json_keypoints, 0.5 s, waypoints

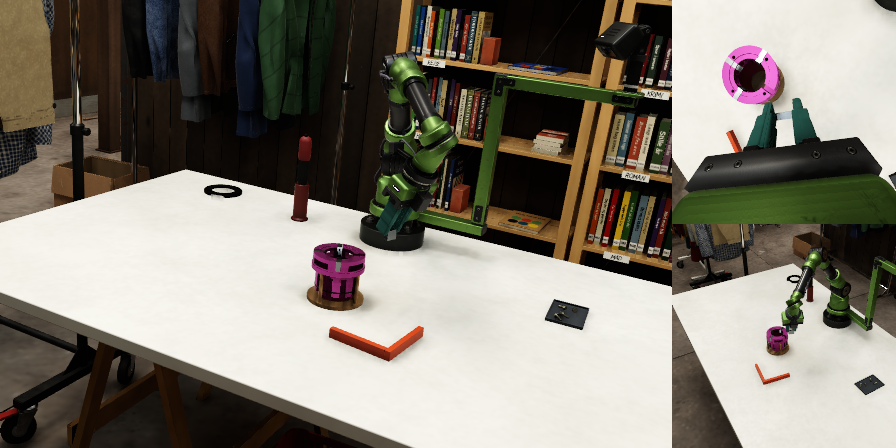R 390 137 177, -15 -40 -91, -94 34 0, 25. Camera 1676 620 633, -86 -40 -32, -45 89 9
{"arm": {"points": [407.5, 185.2, 286.0, 411.1, 129.7, 177.3, 368.4, 145.1, 177.4]}}

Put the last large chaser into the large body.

{"arm": {"points": [434.8, 123.5, 276.4, 402.8, 88.6, 165.6, 390.7, 106.0, 165.6]}}
